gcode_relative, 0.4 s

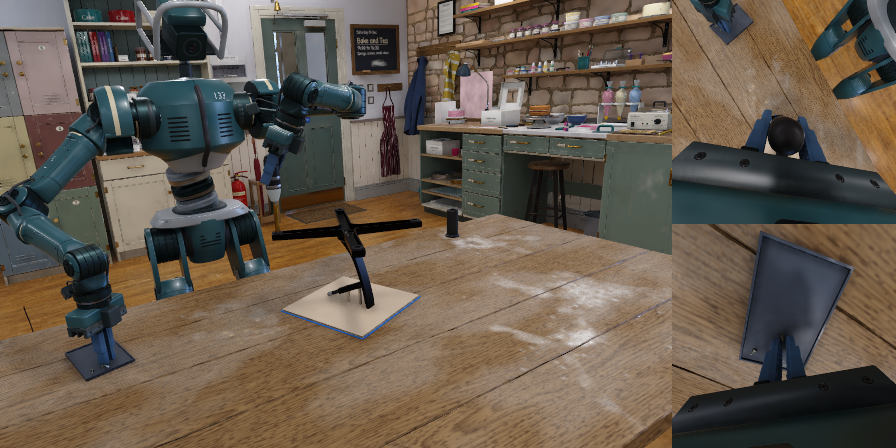R 445 -346 15, 0 0 -100, -69 72 0, 7. L 454 52 337, -30 -32 -90, -74 68 0, 34. Base. Camera 1445 -339 515, -84 47 -27, 50 86 -6

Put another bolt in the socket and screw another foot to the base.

T1 G91 G1 X-0.9 Y0.1 Z-0.6 A0.0 B0.0 C0.0 S0.5
T2 G91 G1 X0.0 Y0.0 Z0.0 A0.0 B0.0 C0.0 S0.0
